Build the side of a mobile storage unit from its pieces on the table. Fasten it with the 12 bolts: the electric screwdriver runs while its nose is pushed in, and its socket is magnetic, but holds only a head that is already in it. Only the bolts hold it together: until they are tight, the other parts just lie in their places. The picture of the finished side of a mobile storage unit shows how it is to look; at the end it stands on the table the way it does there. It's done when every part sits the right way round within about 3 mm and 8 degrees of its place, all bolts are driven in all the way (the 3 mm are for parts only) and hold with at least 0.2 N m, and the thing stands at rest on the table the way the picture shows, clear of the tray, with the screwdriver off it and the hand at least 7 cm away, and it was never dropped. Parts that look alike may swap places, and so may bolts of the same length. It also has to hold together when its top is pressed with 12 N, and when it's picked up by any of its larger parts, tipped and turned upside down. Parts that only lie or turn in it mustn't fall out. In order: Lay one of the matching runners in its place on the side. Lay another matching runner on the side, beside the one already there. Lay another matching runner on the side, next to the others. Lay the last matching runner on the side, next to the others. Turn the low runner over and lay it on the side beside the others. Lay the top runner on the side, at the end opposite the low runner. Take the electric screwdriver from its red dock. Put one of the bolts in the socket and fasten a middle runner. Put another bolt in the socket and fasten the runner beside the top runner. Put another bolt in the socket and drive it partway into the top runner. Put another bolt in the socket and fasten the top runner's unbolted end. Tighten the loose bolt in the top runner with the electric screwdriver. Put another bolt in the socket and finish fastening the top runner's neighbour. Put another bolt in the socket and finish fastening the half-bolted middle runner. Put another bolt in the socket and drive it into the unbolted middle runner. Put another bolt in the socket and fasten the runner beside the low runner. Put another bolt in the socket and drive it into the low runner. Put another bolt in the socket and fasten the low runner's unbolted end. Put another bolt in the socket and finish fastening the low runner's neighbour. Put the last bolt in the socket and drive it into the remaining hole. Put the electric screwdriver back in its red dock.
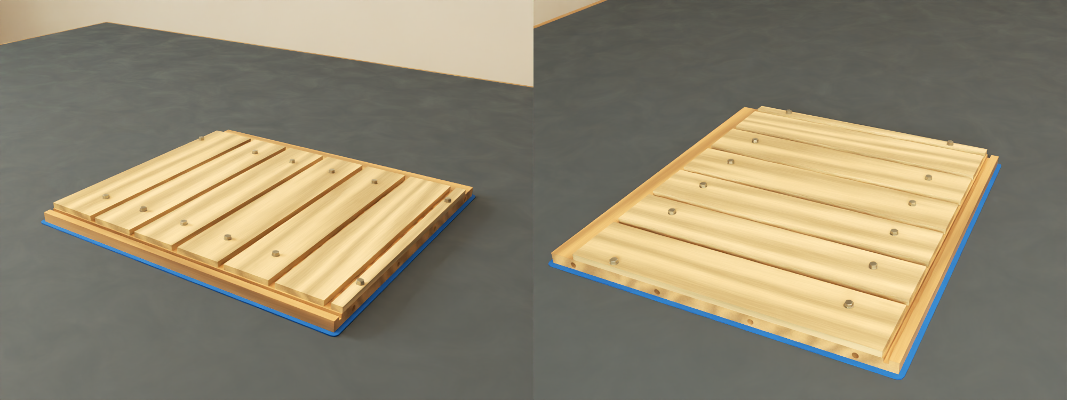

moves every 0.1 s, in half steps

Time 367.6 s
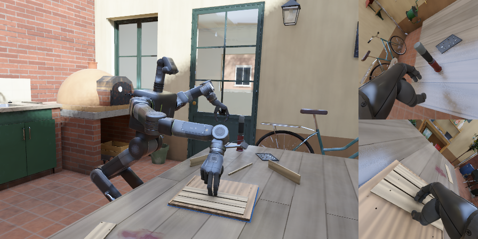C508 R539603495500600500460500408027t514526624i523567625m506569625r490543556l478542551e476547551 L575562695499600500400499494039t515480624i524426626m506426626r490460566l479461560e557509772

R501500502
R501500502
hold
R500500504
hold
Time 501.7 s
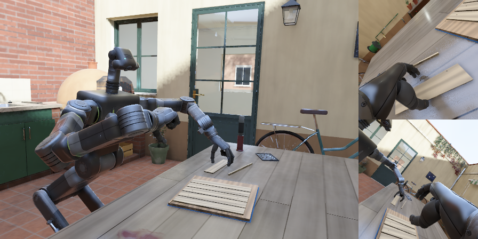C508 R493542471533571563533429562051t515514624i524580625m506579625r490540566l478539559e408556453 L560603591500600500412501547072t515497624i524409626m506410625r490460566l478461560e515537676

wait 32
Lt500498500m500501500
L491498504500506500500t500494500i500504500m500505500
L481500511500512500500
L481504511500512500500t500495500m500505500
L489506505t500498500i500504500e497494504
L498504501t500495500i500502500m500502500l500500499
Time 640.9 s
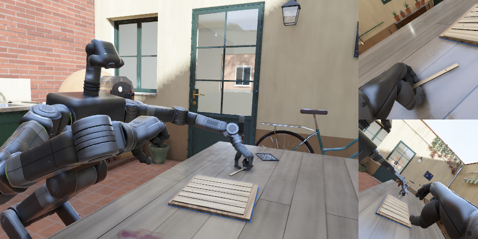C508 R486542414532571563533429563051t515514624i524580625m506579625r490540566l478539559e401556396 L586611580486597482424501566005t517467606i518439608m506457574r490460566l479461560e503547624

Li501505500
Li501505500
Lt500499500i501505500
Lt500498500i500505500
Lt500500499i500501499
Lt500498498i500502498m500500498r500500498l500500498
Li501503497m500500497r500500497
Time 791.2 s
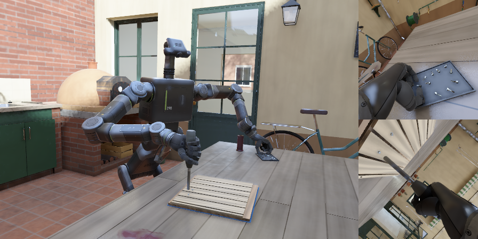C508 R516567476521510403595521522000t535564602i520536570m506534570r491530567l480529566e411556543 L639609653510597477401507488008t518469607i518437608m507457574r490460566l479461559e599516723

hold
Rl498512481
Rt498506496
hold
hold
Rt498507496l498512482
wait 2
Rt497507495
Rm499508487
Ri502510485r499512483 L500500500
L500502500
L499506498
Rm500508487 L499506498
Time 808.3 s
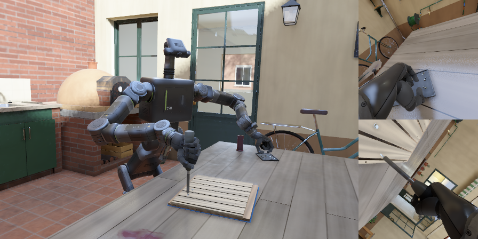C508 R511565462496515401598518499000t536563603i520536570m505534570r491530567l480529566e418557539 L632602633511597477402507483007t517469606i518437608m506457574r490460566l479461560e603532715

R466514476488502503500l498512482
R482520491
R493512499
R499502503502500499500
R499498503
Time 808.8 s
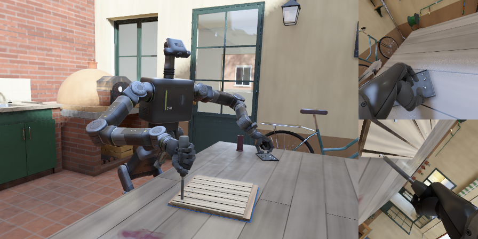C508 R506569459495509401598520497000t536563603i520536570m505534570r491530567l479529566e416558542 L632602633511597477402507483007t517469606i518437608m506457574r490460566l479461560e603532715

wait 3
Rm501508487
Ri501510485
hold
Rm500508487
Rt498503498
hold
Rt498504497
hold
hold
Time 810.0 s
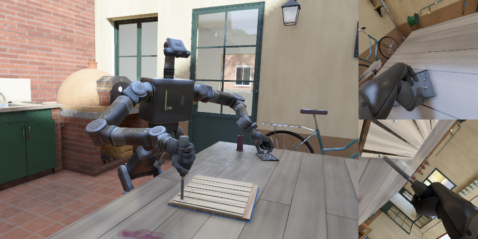C508 R506569459495510401598520497000t535564602i520536570m506534570r491530567l479529566e416558542 L632602633511597477402507483007t517469606i518437608m506457574r490460566l479461560e603532715

Rt498504498
R498494501
R497492499t497505498
R496490495m499508487
R496494495
R496498495t498505497
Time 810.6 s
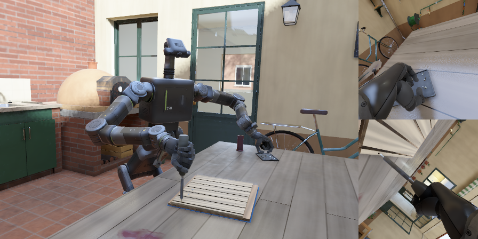C508 R505567458495509401598520497000t534564603i519536570m505534570r491530567l479529566e415558541 L632602633511597477402507483007t517469606i518437608m506457574r490460566l479461560e603532715

R497502499t498506496
R497502499
R498504501m500508487
R497504499
R498504501t498506496
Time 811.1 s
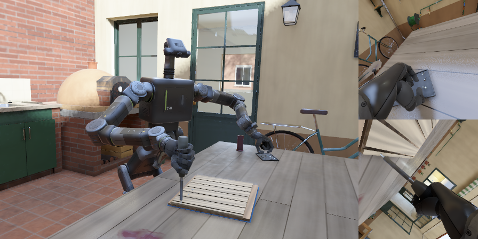C508 R505569458495510401598519497000t534564602i519536570m505534570r491530567l479529566e415558541 L632602633511597477402507483007t517469606i518437608m506457574r490460566l479461560e603532715

R498496501
hold
R500496500t498506496i502509485
hold
Rt498507496
Rt499503499
Rt500501499
R500498500t500501499
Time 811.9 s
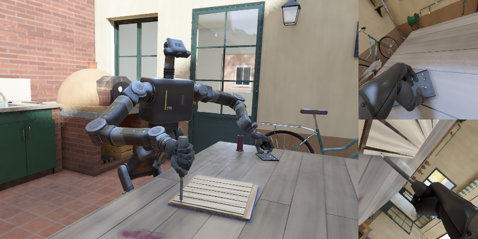C508 R505569457495510401598520497000t535564603i520536570m505534570r491530567l479529566e415558541 L632602633511597477402507483007t517469606i518437608m506457574r490460566l479461560e603532715

R503500501
R503502501
R504504503t498503499m501508487
R499504503l498512483
R496502502
hold
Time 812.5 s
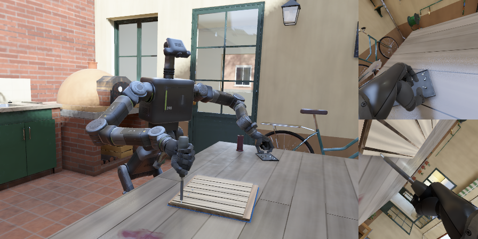C508 R505569458495510401598520497000t535563603i520536570m506534570r491530567l479529566e416558541 L632602633511597477402507483007t517469606i518437608m506457574r490460566l479461560e603532715

R497502499t499502499m500508487
R501502497
R504500498
R501500502l498512482
R497500504t499503498
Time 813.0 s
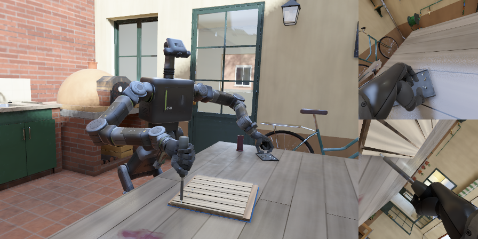C508 R506569457495510401598520497000t536563603i520536570m506534570r491530567l479529566e416558541 L632602633511597477402507483007t517469606i518437608m506457574r490460566l479461560e603532715

hold
R498500501
Rt499502499
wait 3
Rm499508487
R500498500
hold
hold
R499498503
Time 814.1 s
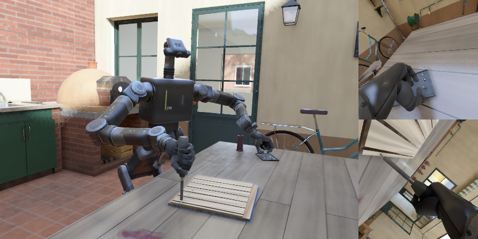C508 R505569457495510401598520497000t536563603i520536570m505534570r491530567l479529566e416558541 L632602633511597477402507483007t517469606i518437608m506457574r490460566l479461560e603532715

Rm500508487
R496498502
R495494498t498503499
R498496496t498503498
R503498496
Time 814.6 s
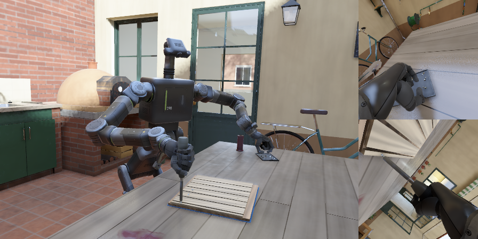C508 R505569457495510401598519497000t535563603i520536570m505534570r491530567l479529566e415558542 L632602633511597477402507483007t517469606i518437608m506457574r490460566l479461560e603532715

R504500500t499502499
R502502504t499502499
R495502504
R495500503t498503498
R495500498t499503499
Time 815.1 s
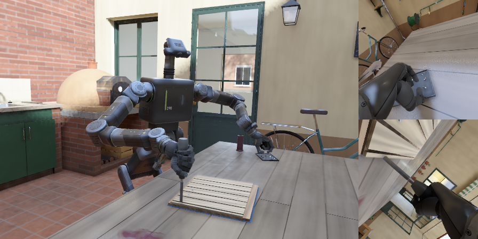C508 R505570458495510401598520497000t535563603i520536570m505534570r491530567l479529566e416559542 L632602633511597477402507483007t517469606i518437608m506457574r490460566l479461560e603532715

R498500496t499502499m500508487
R502502499
R504502500
R500502500t498503498i501510485
hold
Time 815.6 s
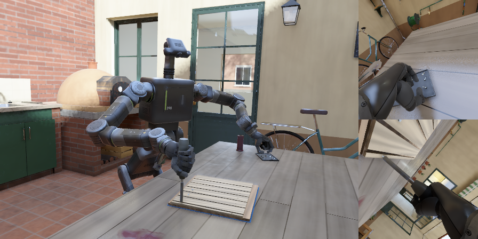C508 R506571457495510401598520497000t535563603i520536570m505534570r491530567l479529566e416559542 L632602633511597477402507483007t517469606i518437608m506457574r490460566l479461560e603532715

R496502502t498504498
hold
Rt498504498
Rt498505498
hold
R499504498t498505497m501508487
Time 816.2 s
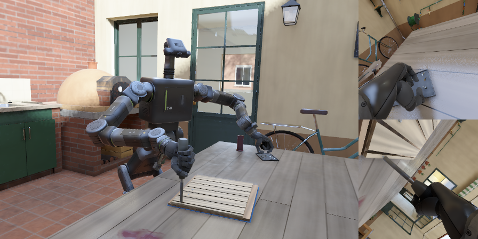C508 R505571458495510401598519497000t535564603i519536570m505535570r491530567l479529566e416559542 L632602633511597477402507483007t517469606i518437608m506457574r490460566l479461560e603532715

R499506498
R499506498t498506496l499512481
R499506498
R499506498
R499506498m500508487
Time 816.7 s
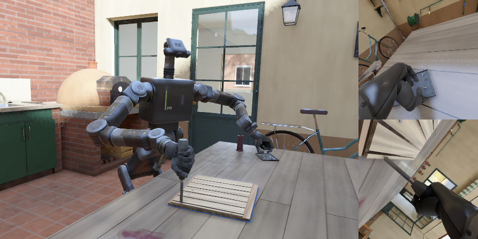C508 R505571457495511401598519497000t535564602i519536570m506534570r491530567l479529565e416559542 L632602633511597477402507483007t517469606i518437608m506457574r490460566l479461560e603532715

R499508498t498506496i502509485l498512482
hold
hold
hold
Rt499502499
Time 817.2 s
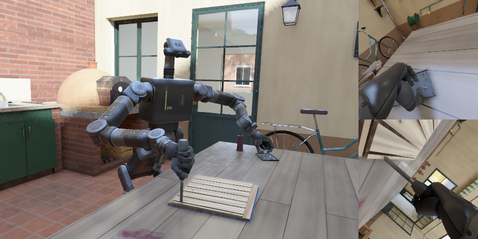C508 R505572457495511401598519497000t535565602i520536570m506534570r491530567l479529565e416559542 L632602633511597477402507483007t517469606i518437608m506457574r490460566l479461560e603532715

Rt500501499
hold
Rt499502499
Rt498503499m500508487
hold
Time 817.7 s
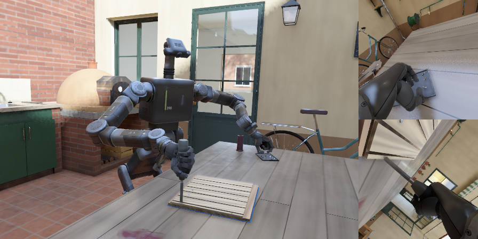C508 R505572457495511401598519497000t535563603i520536570m506534570r491530567l479529565e416559542 L632602633511597477402507483007t517469606i518437608m506457574r490460566l479461560e603532715

R499508498t498504498
Rt499503498
hold
hold
R497508499t498504498
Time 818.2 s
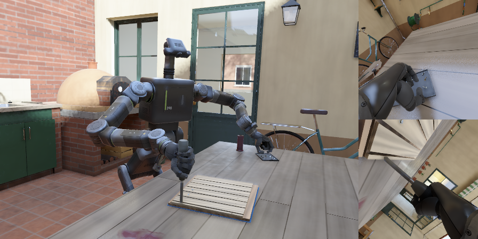C508 R505572457495511401598519497000t535563603i520536570m506534570r491530567l479529565e416559542 L632602633511597477402507483007t517469606i518437608m506457574r490460566l479461560e603532715

hold
hold
Rt499502499
hold
hold
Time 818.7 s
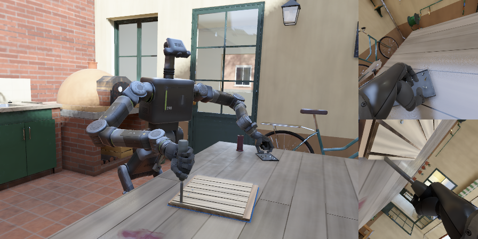C508 R505572457495511401598519497000t535563603i520536570m506534570r491530567l479528565e416559542 L632602633511597477402507483007t517469606i518437608m506457574r490460566l479461560e603532715

Rm499508487e511532519
R498500501
R497494504
R497478504
R496462502
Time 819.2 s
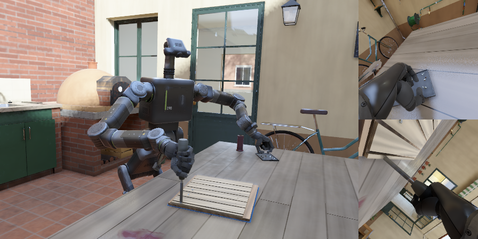C508 R505571458495511401598520497000t535563603i520536570m505534570r491530567l479529565e417562544 L632602633511597477402507483007t517469606i518437608m506457574r490460566l479461560e603532715

R498456501m500508487
R499476503
hold
hold
hold
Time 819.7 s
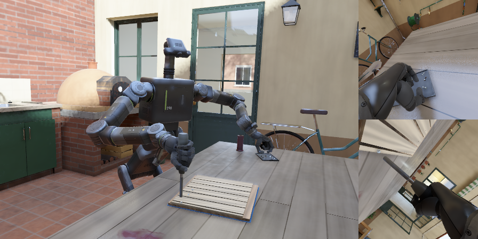C508 R505566458495510401598520497000t535563603i520536570m505534570r491530567l479529565e416560542 L632602633511597477402507483007t517469606i518437608m506457574r490460566l479461560e603532715

hold
hold
Rm500508487
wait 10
Rm501508487
hold
hold
hold
hold
Rm500508487
hold
Rl499512482
Ri501510485
hold
Rm499508487
hold
Rt499503498
hold
Rt498504498l498512483
hold
Rt498504498
Rt498505498
Rt498505497m500508487
hold
hold
Rt498505497
hold
Rt498506497
hold
Rt498506496l498512482
Rm501508487
hold
Rt498506496
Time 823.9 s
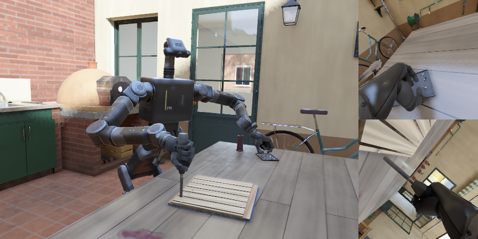C508 R505566458495510401598520497000t535565602i519536570m506535570r491530567l479529566e416560542 L632602633511597477402507483007t517469606i518437608m506457574r490460566l479461560e603532715

Ri502509484
hold
hold
Rt499502499m500508487
Rt499501499
hold
Rt499502499
hold
Rm499508487
hold
hold
Ri502510485
hold
hold
Rl499512482
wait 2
Ri501510485l498512482
Rm500508487
hold
L499502498500502500500
L503516492500506500500
Rt498503498 L505530487500508500500
Rt498504498 L504532489500506500500
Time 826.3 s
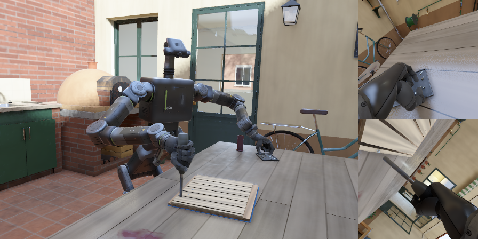C508 R505566458495510401598520497000t535563603i520536570m505534570r491530567l479529566e416560542 L633605631510597476401507487007t517469606i518437608m506457574r490460566l479461560e603534714

L503524496
Rt498504498
Rt498505498 L498502501
L498498501
Rt498505497
hold
Rt498506496m501508488
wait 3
Rt498506496
hold
Rm500508487
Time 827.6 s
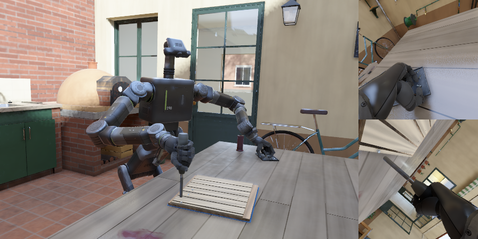C508 R505566458495510401598520497000t535565602i520536570m506535570r491530567l479529566e416560542 L633609630510597476401507488007t517469606i518437608m506457574r490460566l479461560e603536713

Rt498506496
Ri502509485
L502502504
L502504504
Rt499502499 L501506502
Rt499501500m499508487 L497508499
L498498501
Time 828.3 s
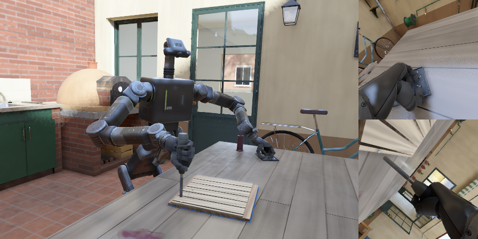C508 R505566458495510401598520497000t535564603i520536570m506535570r491530567l479529566e416560542 L634610631510597476401507488007t517469606i518437608m506457574r490460566l479461560e602537713

Rt499502499
Rl498512482 Lt500501501
hold
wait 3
L498500501t500495500i500505500
Rm500508487 L498502501
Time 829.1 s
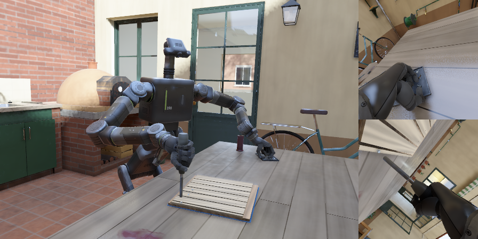C508 R505566458495510401598520497000t535563603i520536570m505535570r491530567l479529566e416560542 L633610631510597476401507488004t518467606i518439608m506457574r490460566l479461560e602537713

L498502501502500499500i501505500
Li501505500
Li501505500
Lt499499500i500505499
Lt499498500i500505499
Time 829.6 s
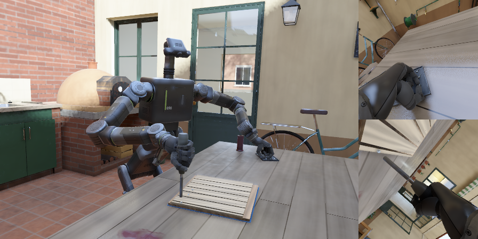C508 R505566458495510401598520497000t535563603i520536570m505535570r491530567l479529566e416560542 L633610631510597477401508488000t518463606i519446608m506457574r490460566l479461560e602537713

Lt500497500
Lt500499500i500501500
Lt501496498i501504498m500500499l500500499
Lt501492495i502509495m500500497r500500497l500500497
Lt502488493i503512492
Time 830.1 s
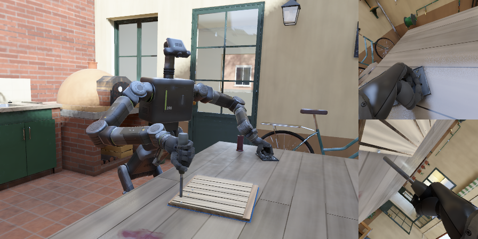C508 R505566458495510401598520497000t535563603i520536570m505535570r491530567l479529566e416560542 L633610631510597477401508488000t518462606i519449608m506457573r490460565l479461559e602537713

Ri501510485 Lm500500497r500500497l501500497
Rr498512483 Lm500500497r500500497l501499498
Lm500500497l501499498
Rm501508487 Lt501488493m500500497r500500497l500500498
Lm500500497r500500497l500500498
Rt498504498 Lm500500497l500500498
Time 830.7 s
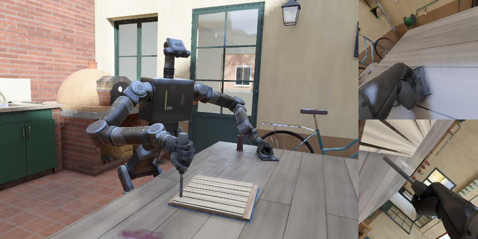C508 R505566458495510401598520497000t535563603i520536570m506535570r491530567l479529566e416560542 L633610631510597477401508488000t518461606i519449608m506457567r491460559l479460554e602537713

Lm500500497r499499498l500500498
Lm500499498r499499498l500499498
Rt498504497m500508487r499512483 Lm500499498
Rt498505497 Lr500499499l500499499
Lm500499499l500499499
Rt498505497 Lr500498499
R510490511506500499500 L497486499
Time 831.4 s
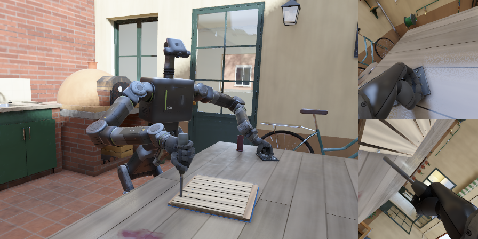C508 R505566458495510401598520497000t535564602i520536570m506535570r491530567l479529566e416560542 L633610631510597477401508488000t518461606i519449608m506455563r490458556l478458551e602537713

R525480524510498497500t498505497 L496470497
R549482541517498494500 L489462483497506508500
R566494553525498492500t498506497i502510485m499508487 L478464468493510517500
R580500564530496492500 L464470449487516528500
R582502569528496493500 L455474431485522538500
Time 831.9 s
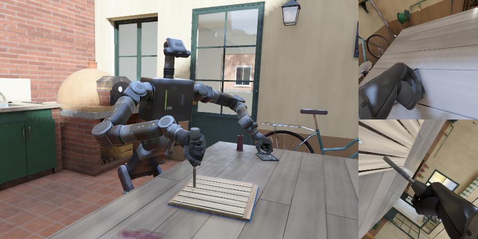C508 R516564467497523403599515501000t535564602i520536570m505535570r491530567l479529566e425561540 L629603626501596474400499493000t518461606i519449608m506455563r490457556l478458551e603534712

R581502570528496493500t499503498l498512481 L449476422483526542500
R581506570530496492500t499501499 L447478419481526543500
R578506564530498492500 L448480421483524542500
R576506561530498492500t499502499m500508487 L450478420483526542500
R578506560530496492500 L446478417483526542500
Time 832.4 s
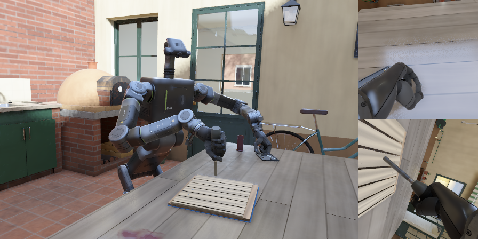C508 R540568486503549413599507507000t535563603i520536570m505535570r491530567l479528565e443565539 L614597603455582464411460520000t518461606i519449608m506455563r490457556l478458551e605541704

R578508564530496492500 L442478417483524544500
R578506569529496490500 L439478416482524545500e506538435
R574504571529496490500 L443480419481526543500
R572502570530496492500 L443482419483526542500
R573502567530496492500 L442480422483524542500
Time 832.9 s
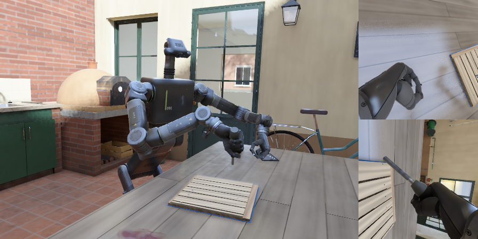C508 R561571504510569428599498511000t535563603i520536570m505534570r491530567l479528565e462567543 L598591581420551468440435546000t518461606i519449608m506455563r490457556l478458551e606552686

R573504564530496492500 L457484443487516528500
R576504565529496490500l499512482e561486515 L479490475494506512500
R574506566527496491500e554480511
R573508564527498491500 L497498504500500500500
R559512558523498493500
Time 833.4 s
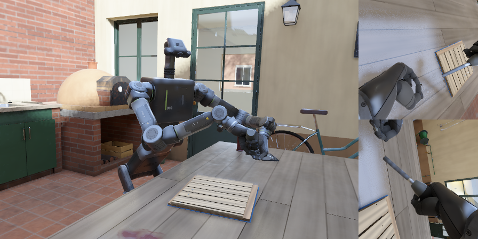C508 R580574520516582445599489512000t535563603i520536570m505534570r491530567l479528565e478564548 L592589573412539472452431554000t518461606i519449608m506455563r490457556l478458551e605556678

R539514552515498495500l498512482
R519516544m501508487
R509518542
R503512530
hold
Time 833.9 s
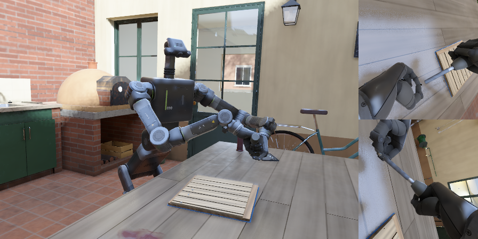C508 R589579532519586453598485512000t535563603i520536570m506534570r491530567l479528565e483567554 L592589573412538472453430554000t518461606i519449608m506455563r490457556l478458551e605556678

L498496501
R498496501m500508487r499513484
hold
hold
hold
hold
hold
Rl498513483
Rm499508487r498512484
hold
hold
hold
hold
hold
hold
Rm500508487
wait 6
Rm501508487
hold
R496496506
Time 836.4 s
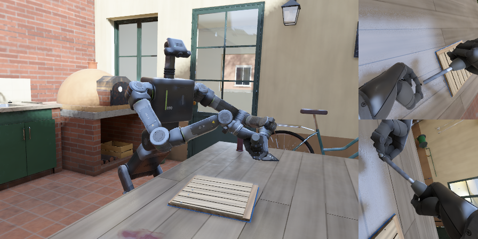C508 R589580533519586453598485512000t535563603i520536570m506535570r491530567l479529565e483567554 L592589573412538472453430554000t518461606i519449608m506455563r490457556l478458551e605556678

R495498509
R497498508i501510485
Rr499513484
hold
Rm500508488l498512482
Rt499503498
R496496502
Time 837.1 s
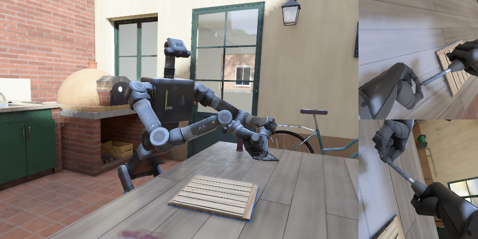C508 R589580534519586453598485512000t535563603i520536570m506535570r491530567l479529565e483568555 L592589573412538472453430554000t518461606i519449608m506455563r490457556l478458551e605556678

R498498505t498504498
R498502510t498504498
R498502510
R498502510t498505497 L497496499
R497502508m499508487
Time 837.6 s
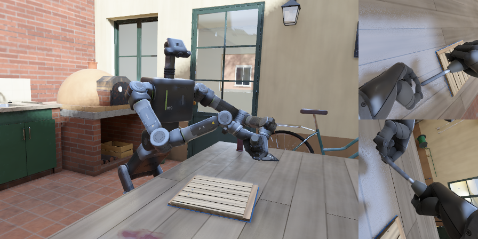C508 R589581535519586453598485512000t535564603i519536570m506535570r491530567l479529565e483568555 L592589574412539472453430554000t517461606i519449608m506455563r490457556l478458551e605556678

R498502510
Rt499503498
R500500509t499502499 Lt502488493
R498500510
R498500510m500508487
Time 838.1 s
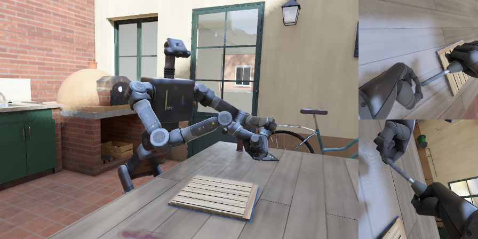C508 R589582536519587454598485512000t535564603i519536570m505535570r491530567l479529565e483569556 L592589574412539472453430554000t517461606i519449608m506455563r490457556l478458551e605556678

R498500510t499503498
Ri502509484
R498502510
R500502509t499502499
R499504512m501508487
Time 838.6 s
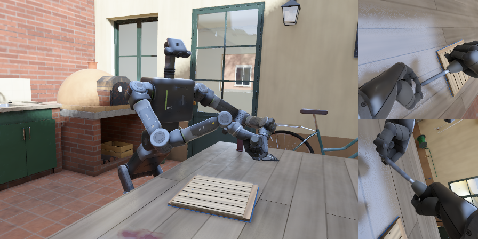C508 R590582536519587454598484511000t535563603i520536570m505535570r491530567l479529565e483569556 L592590574412539472453430554000t517461606i519449608m506455563r490457556l478458551e605556678

R499504512
R499504512496498502500
R498502510
R497494504
R496490497l499512482
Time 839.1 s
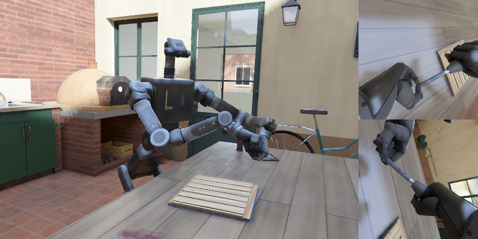C508 R590582536519587454598484512000t535563603i520536570m506535570r491530567l479529565e483569556 L592590574412539472453430554000t517461606i519449608m506455563r490457556l478458551e605556679

R496488495
R496490495 L497492495
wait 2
Rm500508488
Ri502510485
hold
R496496500
